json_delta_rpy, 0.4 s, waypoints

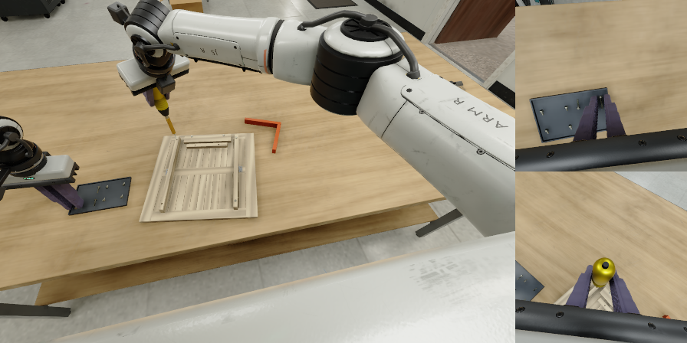R 670 143 188, 52 30 -80, 50 -87 0, 32. L 495 414 22, 0 14 -99, -2 99 14, 13. Base. Head -12 55. Camera 141 -15 537, 56 -12 -82, -21 -98 0

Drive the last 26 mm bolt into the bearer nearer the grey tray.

{"right": {"position": {"x": -1.1, "y": 0.9, "z": -2.9}, "rotation": {"roll": 0.0, "pitch": -0.1, "yaw": 0.0}, "grip": 0.00}, "left": {"position": {"x": -0.9, "y": -0.4, "z": -6.2}, "rotation": {"roll": 0.0, "pitch": 0.0, "yaw": -0.1}, "grip": 0.06}}
